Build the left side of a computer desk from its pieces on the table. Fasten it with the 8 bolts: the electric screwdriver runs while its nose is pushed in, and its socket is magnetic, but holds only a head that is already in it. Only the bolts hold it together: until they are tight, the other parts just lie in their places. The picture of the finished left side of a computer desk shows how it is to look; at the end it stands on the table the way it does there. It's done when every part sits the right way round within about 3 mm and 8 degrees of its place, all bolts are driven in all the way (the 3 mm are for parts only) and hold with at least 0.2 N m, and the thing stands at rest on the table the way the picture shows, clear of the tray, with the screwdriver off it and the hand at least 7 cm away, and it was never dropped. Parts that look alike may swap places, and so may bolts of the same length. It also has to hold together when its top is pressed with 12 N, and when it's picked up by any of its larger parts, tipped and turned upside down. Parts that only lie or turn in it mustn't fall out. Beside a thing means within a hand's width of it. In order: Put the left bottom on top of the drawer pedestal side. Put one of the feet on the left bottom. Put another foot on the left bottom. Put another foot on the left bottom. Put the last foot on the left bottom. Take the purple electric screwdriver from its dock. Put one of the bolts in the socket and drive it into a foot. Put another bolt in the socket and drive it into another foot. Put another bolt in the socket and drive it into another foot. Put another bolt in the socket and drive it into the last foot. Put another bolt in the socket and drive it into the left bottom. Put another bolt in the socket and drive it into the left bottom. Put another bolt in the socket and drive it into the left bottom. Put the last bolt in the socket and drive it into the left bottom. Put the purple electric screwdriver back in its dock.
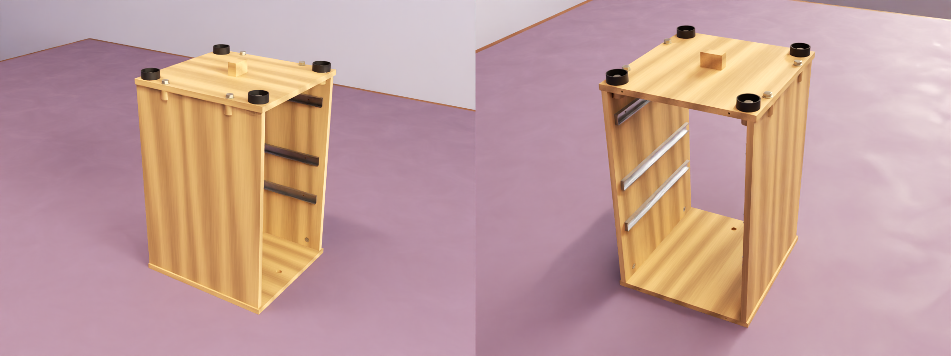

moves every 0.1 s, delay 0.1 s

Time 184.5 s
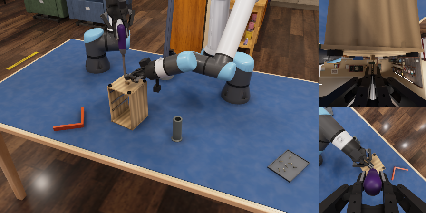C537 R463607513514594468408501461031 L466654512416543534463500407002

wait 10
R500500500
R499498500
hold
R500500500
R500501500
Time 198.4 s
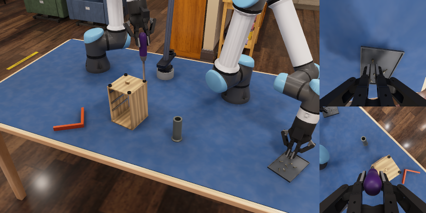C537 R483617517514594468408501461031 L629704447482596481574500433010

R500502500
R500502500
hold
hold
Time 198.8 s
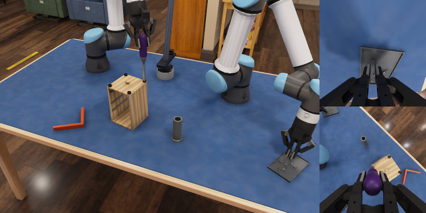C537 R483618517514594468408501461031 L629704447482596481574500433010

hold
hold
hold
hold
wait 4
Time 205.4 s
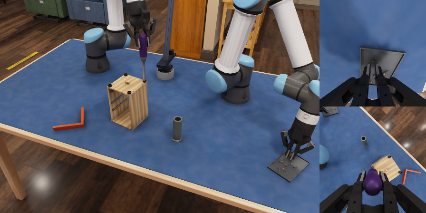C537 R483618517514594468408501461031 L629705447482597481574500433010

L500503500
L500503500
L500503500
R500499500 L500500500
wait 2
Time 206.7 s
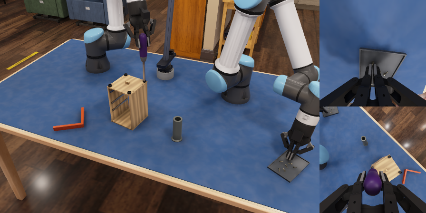C537 R483618517514594468408501461031 L629706447482596481574500433002

hold
hold
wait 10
L499498500
R500501500 L498491501
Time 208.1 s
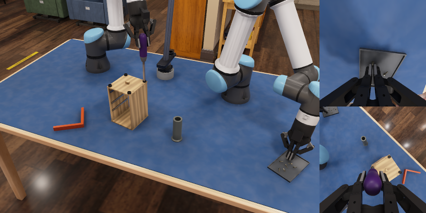C537 R483618517514594468408501461031 L629706447482597481574500433002

R500502501 L494483502502498501500
R500503501 L482476506505496502500
R500504500 L468475511508494503500
L458478514511492504500
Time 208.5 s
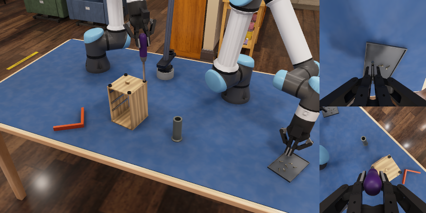C537 R483618517514594468408501461031 L623698449481597484577505436002

R500503500 L452481516513491504500
L451483516514491504500
L450483516514491504500
L450483516514491504500
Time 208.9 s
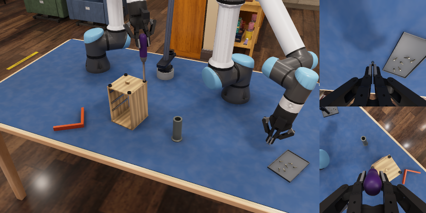C537 R483618517514594468408501461031 L603690456477597500584520450002

L451483516514491504500
L451484516514490503500
R500504500 L450484516514490503500
L450484516515491503500
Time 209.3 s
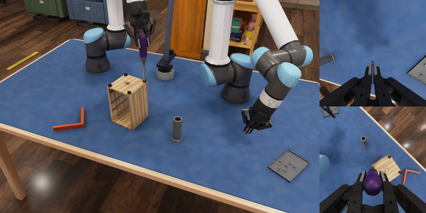C537 R483618517514594468408501461031 L581683463473595515589531468002

L451484516515492502500
L450485516515491501500
L450485516515491501500
L451484516515491501500
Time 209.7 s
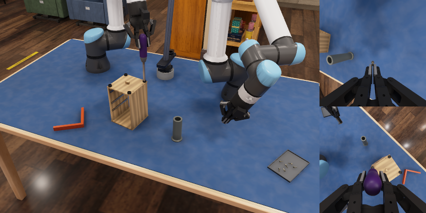C537 R483619517514594468408501461031 L559676470469590532592536487002

L451484516514492501500
L450484516515492500500
L450484516515492500500
L451484516515492500500
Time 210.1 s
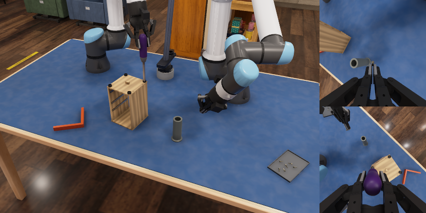C537 R483619517514594468408501461031 L538668478465582546593536506002

L450484516516492499500
L450483516516492499500
L450483516516493498500
L451483515515493498500
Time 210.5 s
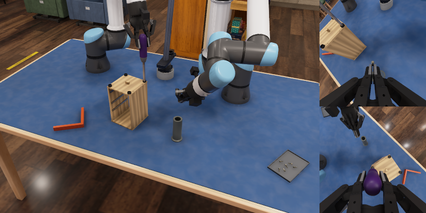C537 R483619517514594468408501461031 L519662484462573557593530522002

L451484515515493498500
L450484516516494498500
L450484516516494497500
L450484516516494497500
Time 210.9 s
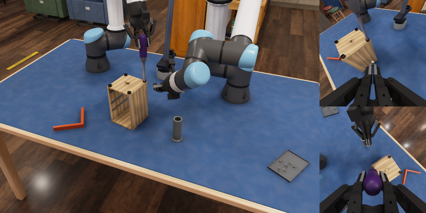C537 R483619517514594468408501461031 L495654492460559570591517538002

L452485517515495497500
L457492520513496497500
L461499523511496498500
L468507525508497499500
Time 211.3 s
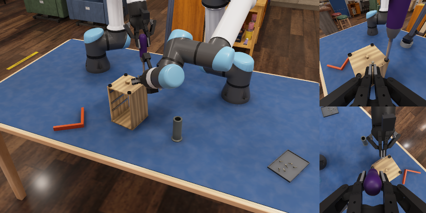C537 R483619517514594468408501461031 L477648499459549577589505545002

L476512523504498500500
L485513519
L491511514
L495507507
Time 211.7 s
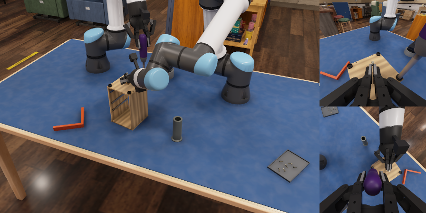C537 R483619517514594468408501461031 L466653510458543580588500547002

L498504504
L499502501
L499501500500500500500
hold
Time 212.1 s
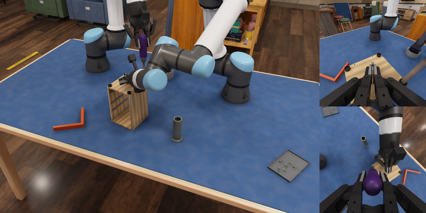C537 R483619517514594468408501461031 L465654512457543579588500548002

hold
hold
hold
hold
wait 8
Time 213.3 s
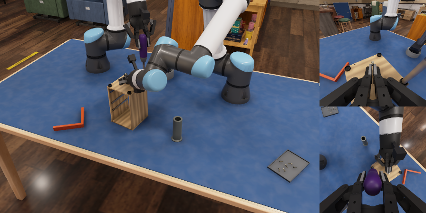C537 R483619517514594468408501461031 L465655512457543579588500547002

hold
hold
hold
hold
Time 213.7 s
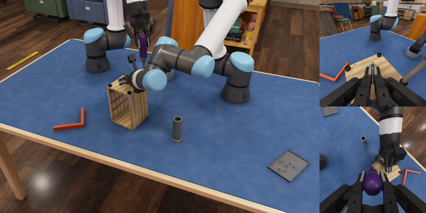C537 R483619517514594468408501461031 L465655512457543579588500547002

hold
hold
hold
hold
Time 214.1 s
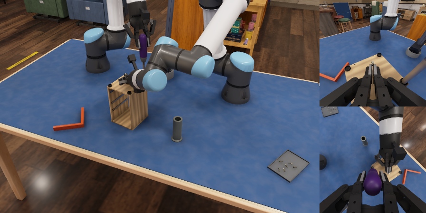C537 R483619517514594468408501461031 L465655512457543579588500547002

hold
hold
hold
R500504500
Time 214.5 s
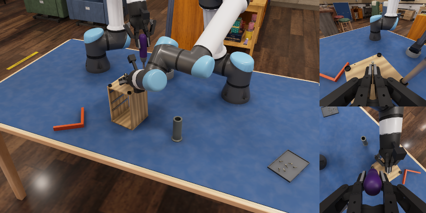C537 R483619517514594468408501461031 L465655512457543579588500547002

R500505500 L500502500
L500503500
R500505499 L500504500
L500504500
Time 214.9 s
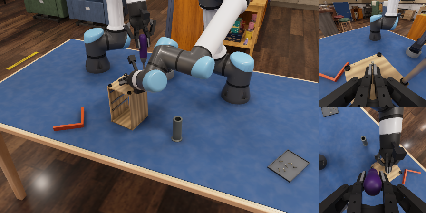C537 R483619517514594468408501461031 L465655512457543579588500547002

L500504500
L500506500
R500505500
hold
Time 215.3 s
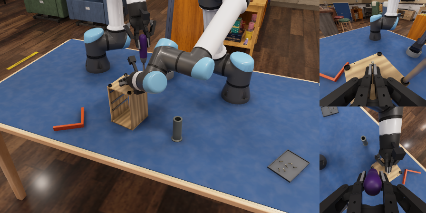C537 R483619517514594468408501461031 L465656512457542580588500547002

hold
hold
R500505500 L500505500
hold
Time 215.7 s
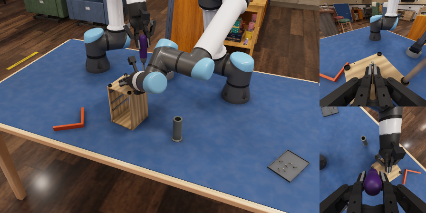C537 R483619517514594468408501461031 L465656512457542580588500547002

hold
R500505500
hold
R500505499
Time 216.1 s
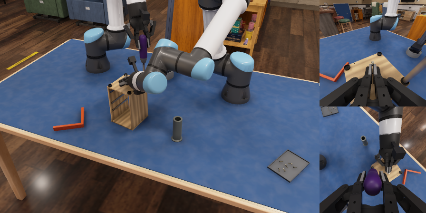C537 R483620517514594468408501461031 L465656512457542580588500547002

hold
R500505500
R500505500
hold
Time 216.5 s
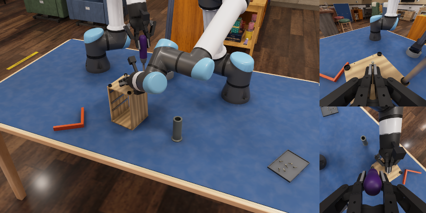C537 R483620517514594468408501461031 L465656512457542580588500547002

hold
R500505500
hold
R500505500
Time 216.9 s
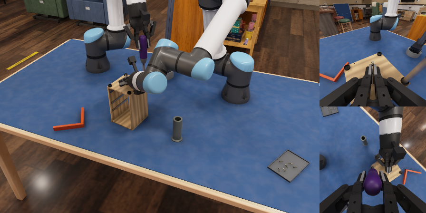C537 R483620517514594468408501461031 L465656512457542580588500547002

hold
hold
R500505500
hold
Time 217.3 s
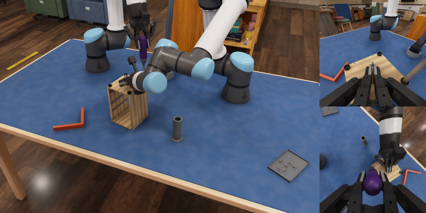C537 R483620517514594468408501461031 L465656512457542580588500547002

hold
R500506500
hold
hold
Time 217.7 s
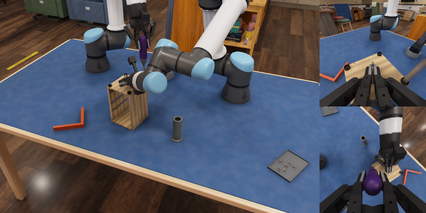C537 R483620517514594468408501461031 L465656512457542580588500547002

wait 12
R500503500
R500498500
R500493500
R500488500
R500476500 L501504500
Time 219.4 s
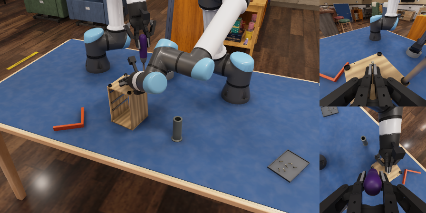C537 R483618517514594468408501461031 L465656512457542580588500547002

R499467500 L500501500
R495465499500499500500 L500499500
R485473497500496500500 L500497500
R476485495500494500500 L500496501
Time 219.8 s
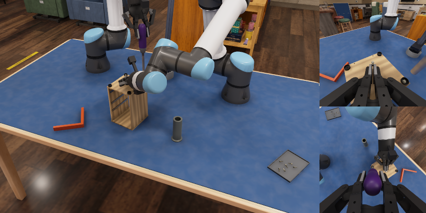C537 R482605517515594468409501459031 L465656511457543580588500547002

R474494495500494500500
R475499496500494500500
R476501497500494500500
R479501497500495500500
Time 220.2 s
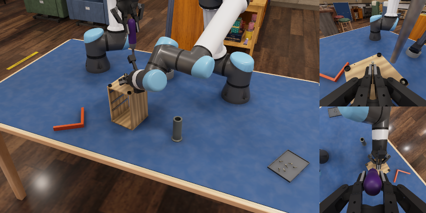C537 R470603515518594470413501451031 L465655512457543579588500547002

R485500498500497501500
R491499499500498501500
R495499500
hold
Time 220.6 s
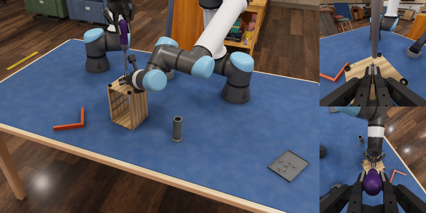C537 R464603514519594471415500447031 L465655512457543579588500547002

R499499500
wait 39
R500500500
R500503500500502500500
R500506500500504500500
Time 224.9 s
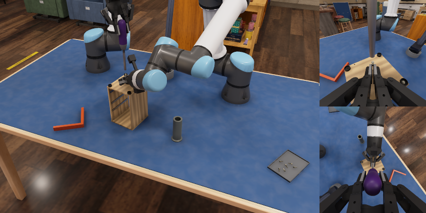C537 R464603514519594471415500447031 L465655512457543579588500547002

R500507501500505500500
R500507501500506500500
R500505501500505500500
R500503501
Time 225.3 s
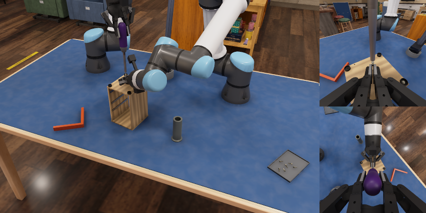C537 R464607514516594470411500454031 L465655512457543579588500547002

R500501500500501500500
R500501500
hold
hold
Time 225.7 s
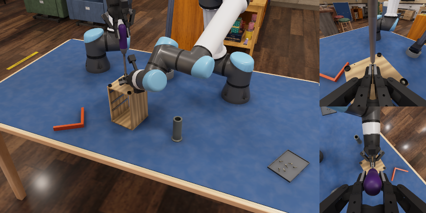C537 R464608514516594469410500456031 L465655512457543579588500547002

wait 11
R500500500
R500501500
R500502500
R500503500
hold
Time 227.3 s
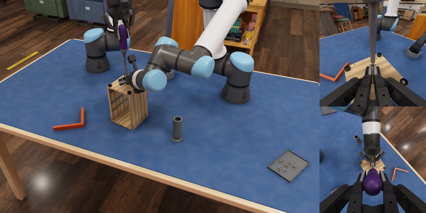C537 R464608514516594469410500456031 L465655512457543579588500547002

hold
hold
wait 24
L500500500500500500504
hold
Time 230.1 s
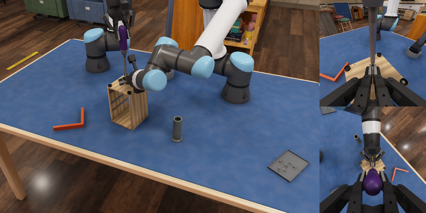C537 R464609514516594469410500456031 L465655512457543579588500547002

hold
hold
R500498500 L501499499
R500493498 L504496493
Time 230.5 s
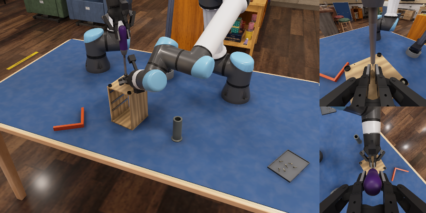C537 R464609514516594469410501456031 L465655512457543579588500547010

R502489492 L509492486
R505493479 L518490479498500499500
R508501467 L528492474496501499500
R508508464 L538499474493501498500
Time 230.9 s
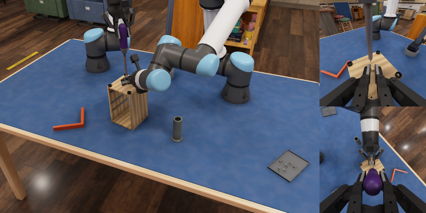C537 R466606508515594470410500456031 L471651505457545578588501548010

R507510467 L545507476490501497500
R505510476 L547512478488501496500
R503509487 L547514479488502495500
R502507493 L548515479487502495500
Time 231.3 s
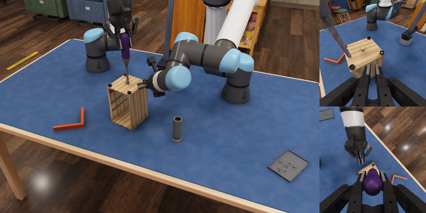C537 R468611495516594470410501455031 L491655494460558571589504546010

R501506497 L547515480487502496500
R500504499 L547514480487502496500
R500503499 L549514479487502495500
R500502500 L549515479487502494500
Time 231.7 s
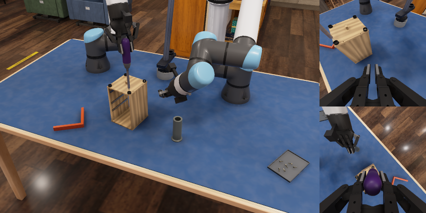C537 R469614494516594469410501456031 L511661485465572560590508543010

R500502500 L548515479487502494500
L548515479487502495500
R500501501 L548516479487502495500
R500500501 L548515480487502494500
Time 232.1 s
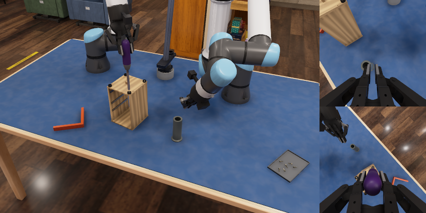C537 R469615494516594469410501456031 L530667477470582548591509540010

R500500500 L549514479487502494500
L548514479487502494500
L548514479487502494500
L547514479488502494500
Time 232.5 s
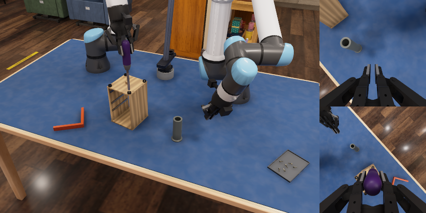C537 R469615494516594469410501456031 L554674466478593531593510536010

L548514478488502494500
L548513479488503494500
L549514479487503494500
L548514479487502494500
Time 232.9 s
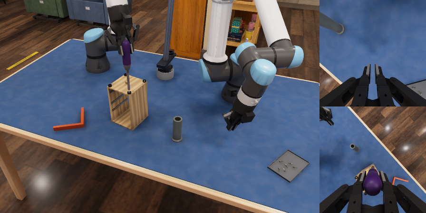C537 R469615494516594469410501456031 L572679458485597517594509532010

L547514480488502494500
L549514479488502493500
L549515478487502493500
L548515479487502493500
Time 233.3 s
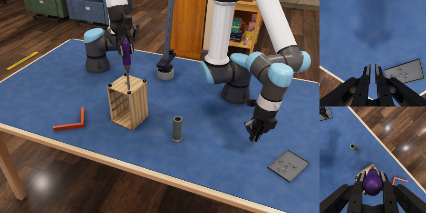C537 R469615494516594469410501456031 L593685449493600500596507527010

L547514480488502493500
L545516481489502494500
L540519482490502495500
L530524486492501495500
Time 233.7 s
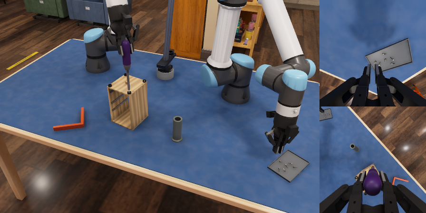C537 R469615494516594469410501456031 L616693439502598482597503523010

L520524491494500496500
L511520496
L503514499
L500509499
